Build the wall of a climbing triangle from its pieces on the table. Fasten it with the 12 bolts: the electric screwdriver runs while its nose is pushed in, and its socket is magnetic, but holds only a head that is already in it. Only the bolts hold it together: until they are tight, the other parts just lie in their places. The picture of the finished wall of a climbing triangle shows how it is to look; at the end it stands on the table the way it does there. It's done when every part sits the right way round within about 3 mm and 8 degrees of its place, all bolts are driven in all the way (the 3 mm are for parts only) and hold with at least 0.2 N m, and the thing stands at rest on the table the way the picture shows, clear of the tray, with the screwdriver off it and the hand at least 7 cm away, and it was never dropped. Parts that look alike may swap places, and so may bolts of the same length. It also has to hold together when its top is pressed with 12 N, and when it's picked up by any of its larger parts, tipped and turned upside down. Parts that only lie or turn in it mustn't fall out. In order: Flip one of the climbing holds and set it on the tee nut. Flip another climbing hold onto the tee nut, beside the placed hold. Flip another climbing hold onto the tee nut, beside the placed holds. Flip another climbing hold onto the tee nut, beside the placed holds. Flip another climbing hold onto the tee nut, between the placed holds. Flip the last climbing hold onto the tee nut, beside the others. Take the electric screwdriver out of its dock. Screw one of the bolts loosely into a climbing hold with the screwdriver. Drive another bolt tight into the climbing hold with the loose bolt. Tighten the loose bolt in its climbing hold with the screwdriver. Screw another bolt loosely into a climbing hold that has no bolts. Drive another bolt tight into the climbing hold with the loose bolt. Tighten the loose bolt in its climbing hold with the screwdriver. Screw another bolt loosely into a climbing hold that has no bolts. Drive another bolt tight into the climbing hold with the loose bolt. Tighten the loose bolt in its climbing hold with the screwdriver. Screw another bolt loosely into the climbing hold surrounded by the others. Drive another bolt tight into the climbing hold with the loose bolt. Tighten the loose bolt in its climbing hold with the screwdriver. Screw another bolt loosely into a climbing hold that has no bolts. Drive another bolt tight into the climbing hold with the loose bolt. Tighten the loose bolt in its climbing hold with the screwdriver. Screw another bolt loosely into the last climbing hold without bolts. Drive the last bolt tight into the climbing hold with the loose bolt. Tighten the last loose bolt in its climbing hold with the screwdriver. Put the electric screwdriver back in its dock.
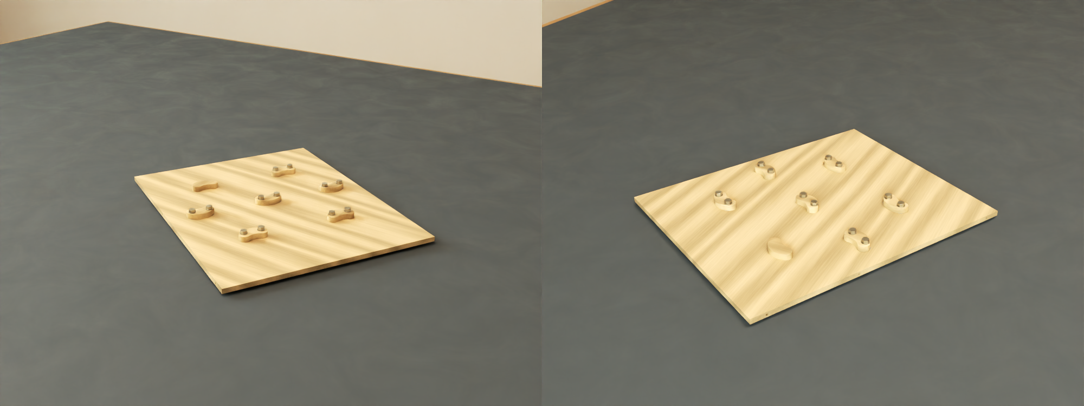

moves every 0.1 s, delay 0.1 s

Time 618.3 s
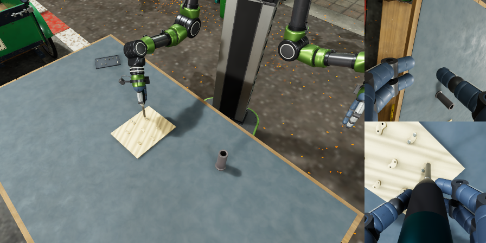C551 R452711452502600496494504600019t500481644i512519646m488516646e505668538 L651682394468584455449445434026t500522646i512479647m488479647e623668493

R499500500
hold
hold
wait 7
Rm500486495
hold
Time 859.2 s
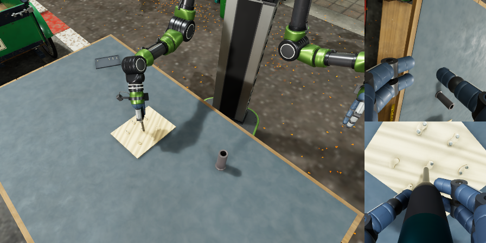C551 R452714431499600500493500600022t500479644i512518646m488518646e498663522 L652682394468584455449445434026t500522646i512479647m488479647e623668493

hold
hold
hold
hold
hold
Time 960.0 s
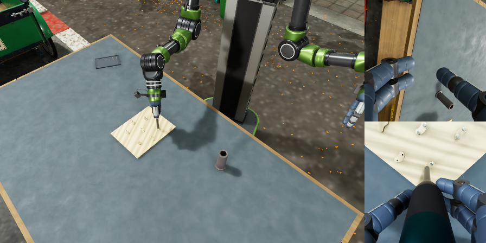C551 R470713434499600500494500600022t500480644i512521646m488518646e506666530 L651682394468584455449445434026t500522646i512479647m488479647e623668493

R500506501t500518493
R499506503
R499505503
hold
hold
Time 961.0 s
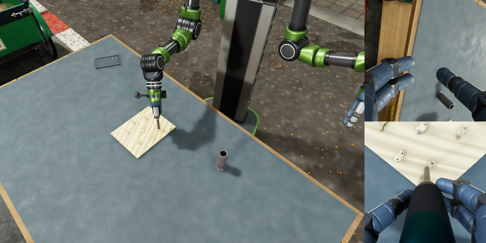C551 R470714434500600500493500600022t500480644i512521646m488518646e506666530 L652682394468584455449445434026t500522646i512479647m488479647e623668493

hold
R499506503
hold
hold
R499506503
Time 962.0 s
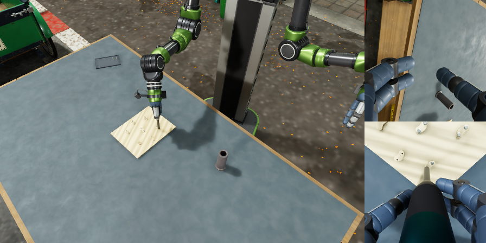C551 R470714434500600499494501600022t500480644i512521646m488518646e506666530 L652682394468584455449445434026t500522646i512479647m488479647e623668493

hold
hold
hold
hold
hold
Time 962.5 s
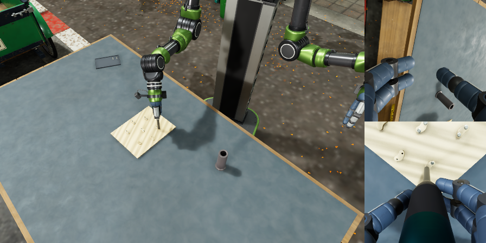C551 R470714434500600499493501600022t500480644i512520646m488518646e506666530 L652682394468584455449445434026t500522646i512479647m488479647e623668493

hold
hold
hold
hold
hold
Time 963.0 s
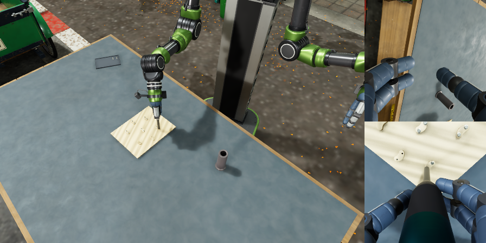C551 R470714434500600499494501600022t500480644i512520646m488518646e506666530 L652682394468584455449445434026t500522646i512479647m488479647e623668493

hold
hold
hold
hold
hold
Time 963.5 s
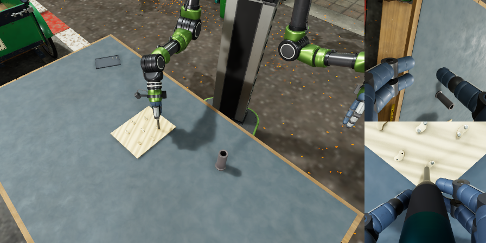C551 R470714434500600499494501600022t500480644i512520646m488518646e506666530 L652682394468584455449445434026t500522646i512479647m488479647e623668493

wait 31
Rm500483493
hold
hold
hold
hold
R499505502
R499502502
R495499503499500496500
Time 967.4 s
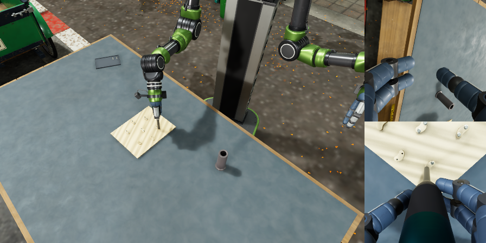C551 R470714434500600499494500600022t500480644i512520646m488518646e506666530 L652682394468584455449445434026t500522646i512479647m488479647e623668493

R487498505497500488500
R477500508495500479500
R469504510493500472500
R466506511491500469500
R468505510491500471500
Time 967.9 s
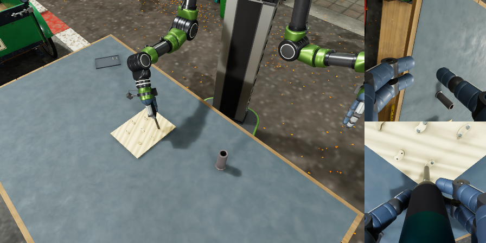C551 R464714435521598494494507600022t500480644i512520646m488518646e502665528 L652682394468584455449445434026t500522646i512479647m488479647e623668493

R474501508493500477500
R484494506496500485500
R491489507498500493500
R493488512499500499500
R491489522500500502500i500480492
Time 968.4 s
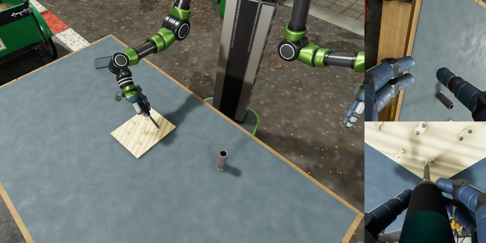C551 R457713438544589487497516599022t500480644i512520646m488518646e492662525 L651681394469584455449445434026t500522646i512479647m488479647e623668493

R486490534500499504500
R481489544501499505500
R477489552501499505500
R475488557502499505500
R474488559502499506500
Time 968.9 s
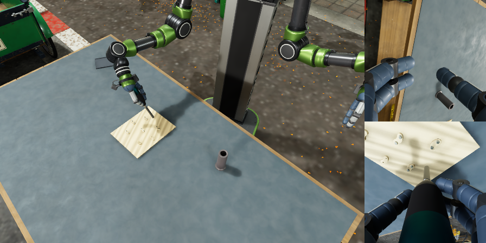C551 R450709452540591488496515599022t500480644i512520646m488518646e494665532 L651681394468584455449445434026t500522646i512479647m488479647e623668493

R473488560502499506500
R472490560502499506500
R471491560502498506500
R471492560502498506500
R471493561502498507500
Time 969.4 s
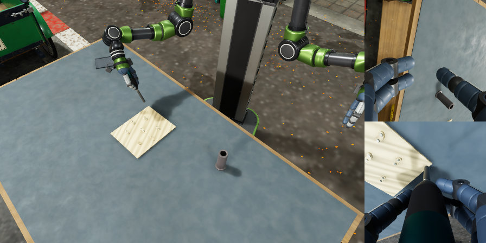C551 R440706475532594490493513599022t500480644i512520646m488518646e496666539 L651681394468584455449445434026t500522646i512479647m488479647e623668493

R471494562502499507500
R471495562502499506500
R471496561502499506500
R471497561502499506500
R472498561502498506500
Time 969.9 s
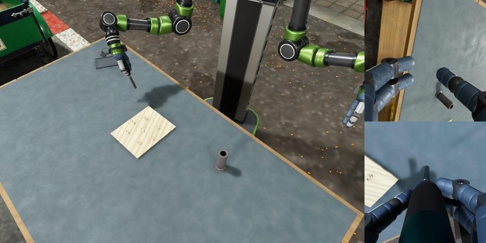C551 R429704499524597492491510599022t500480644i512520646m488518646e496667544 L651681394468584455449445434026t500522646i512479647m488479647e623668493

R473499561502498507500
R473500560502498507500
R472501560502499507500
R472502560502499506500
R472502560502499506500
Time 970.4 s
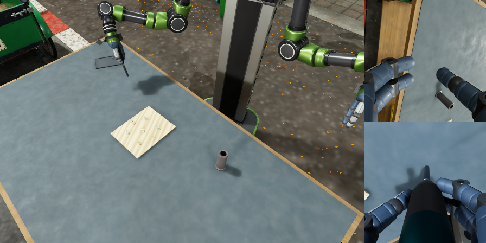C551 R418705522516599494489508599022t500480644i512520646m488518646e492666548 L651681394468584455449445434026t500522646i512479647m488479647e623668493

R472503560502499506500
R472503561502499507500
R473504561502499506500
R473505562502499507500
R474506562502499507500
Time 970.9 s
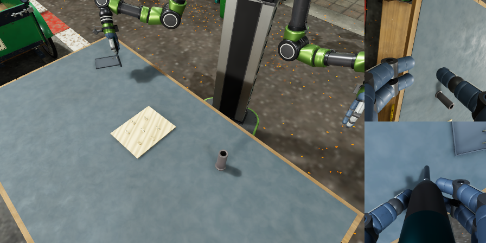C551 R407707545508600497487505599022t500480644i512520646m488518646e486664554 L651681394468584455449445434026t500522646i512479647m488479647e623668493

R475507560502499506500
R476507557502499506500
R479506550502499505500
R483504540502499505500
R488502528
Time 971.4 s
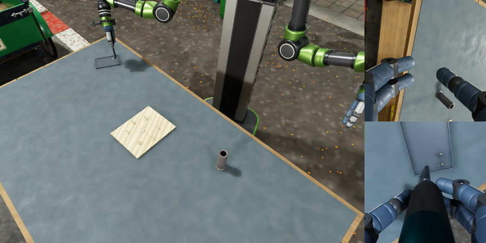C551 R397710567501600499485501599022t500480644i512520646m488518646e478660561 L651681394468584455449445434026t500522646i512479647m488479647e623668493

R494500517
R498499508
hold
hold
hold
hold
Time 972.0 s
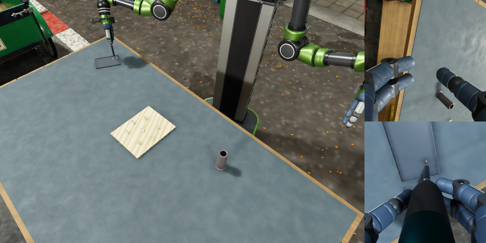C551 R395711573498600500485500599022t500480644i512520646m488518646e475658564 L651681394469584455449445434026t500522646i512479647m488479647e623668493

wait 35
Rt500518493
hold
hold
Rm500484494
hold
hold
hold
hold
R497501500
R493505500
R492508499500500499500
R493508499500501499500
R495507498500510500500i500479491
R496505497500522500500
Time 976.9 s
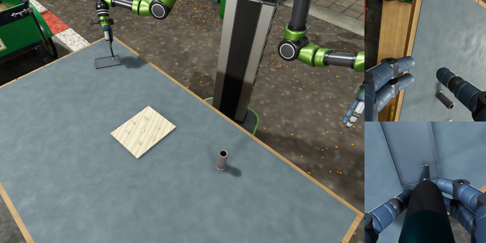C551 R392713572499600500485500599022t500480644i512520646m488518646e472657565 L651681394469584455449445434026t500522646i512479647m488479647e623668493

R496502496500536500500
R495500494500547500500
R495500493500551501500
R494500492499549501500
R494500491499537501500
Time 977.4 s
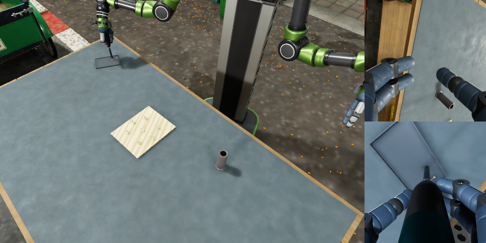C551 R390714571500600501529499596022t500480644i512520646m488518646e478660563 L651681394468584455449445434026t500522646i512479647m488479647e623668493

R493500489499523501500
R492500489
R491500488
R491500488
R491499488
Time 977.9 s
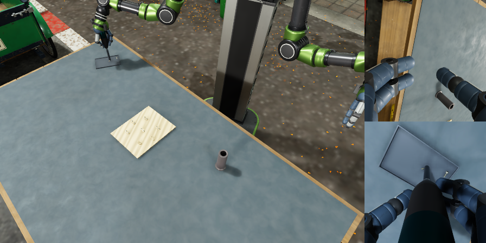C551 R387714567500600500559500581022t500480644i512520646m488518646e481662560 L651681394468584455449445434026t500522646i512479647m488479647e623668493

R491499487
R491499487
R491499488
R491499488
R491499488
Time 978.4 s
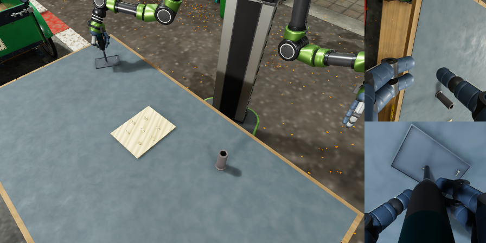C551 R383714562499600500559500581022t500480644i512520646m488518646e479661559 L651681394469584455449445434026t500522646i512479647m488479647e623668493

R490499488
R490499489
R490499488
R491499488
R491499488
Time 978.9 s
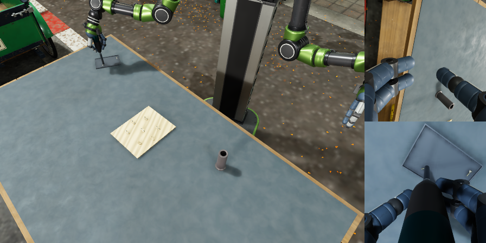C551 R379714557499600500559500581022t500480644i512520646m488518646e475660557 L651681394469584455449445434026t500522646i512479647m488479647e623668493

R490499488
R490500488
R491500490
R492499493
R494497495
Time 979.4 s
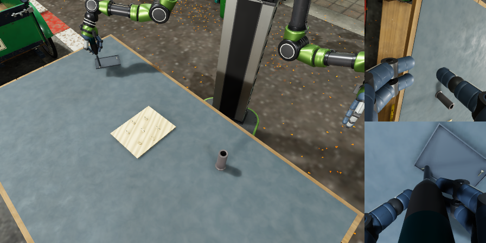C551 R375714552499600500559500581022t500480644i512520646m488518646e472658556 L651681394468584455449445434026t500522646i512479647m488479647e623668493

R495495496
R498493497
R500491499
R504491499501496504500
R509492498503490507500
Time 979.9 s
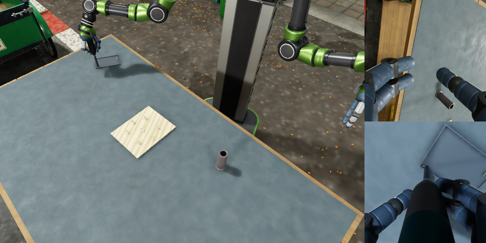C551 R373713551499600500559500581022t500480644i512520646m488518646e470657556 L651681394469584455449445434026t500522646i512479647m488479647e623668493

R517495497506481513500
R523496496509473518500
R529500498512466523500
R532502500513462526500
R534504504514459527500
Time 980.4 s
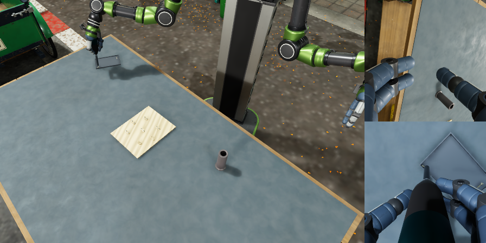C551 R378712550481598506537501593022t500480644i512520646m488518646e481662554 L651681394469584455449445434026t500522646i512479647m488479647e623668493

R534506506514458527500
R532509510514459527500
R530511513514460527500
R526514516513461526500
R523516518513461525500
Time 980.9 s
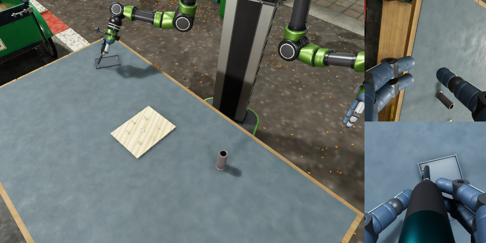C551 R390715552445583504486486598022t500480644i512520646m488518646e503668553 L651681394469584455449445434026t500522646i512479647m488479647e623668493

R519518521513462525500
R516519522513463524500
R512520524512464523500
R509520524512465523500
R505519525512466522500
